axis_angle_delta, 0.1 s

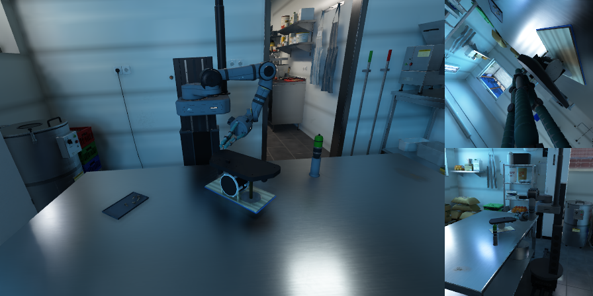R 380 143 164, 78 -58 -24, -19 14 -97, 12. Base. Camera 1293 115 512, -93 2 -37, 4 100 -5

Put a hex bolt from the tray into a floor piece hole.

position: 0.3 0.2 -0.5; rotation: 0.00 0.00 1.00 1.0; gripper: 0.7
